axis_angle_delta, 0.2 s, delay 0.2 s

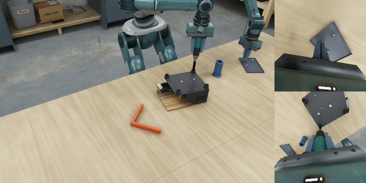R 508 -91 211, 0 0 -100, -51 -86 0, 30. L 483 328 25, 0 -1 -100, 99 14 -1, 3. Base. Camera 1260 -852 794, -67 40 -63, 51 86 0

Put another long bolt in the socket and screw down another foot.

right position: -0.4 1.4 3.2; rotation: 1.00 0.03 0.01 4.5; gripper: 0.0
left position: 0.0 -4.2 3.5; rotation: -0.98 -0.04 -0.19 9.6; gripper: 0.0
base: 0.0 0.0 0.0
